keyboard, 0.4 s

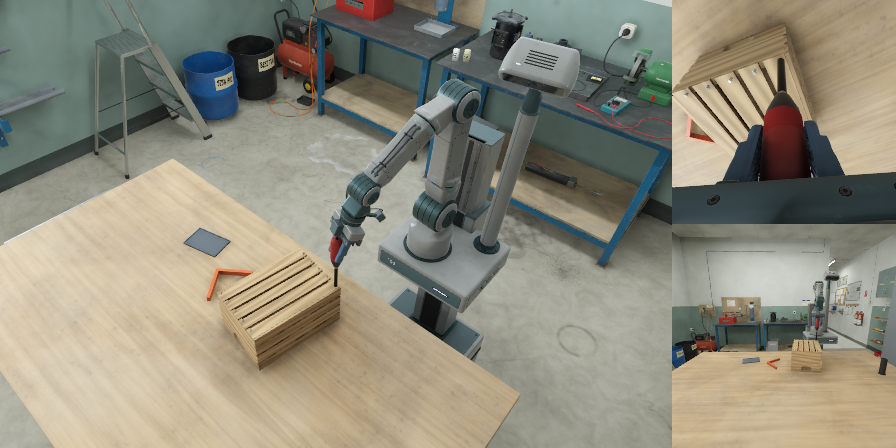R 19 1043 994, -31 94 -14, 40 0 -91, 37. Base. Camera 1351, 1 68 73, 100 -2 0

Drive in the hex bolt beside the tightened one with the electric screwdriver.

> x10
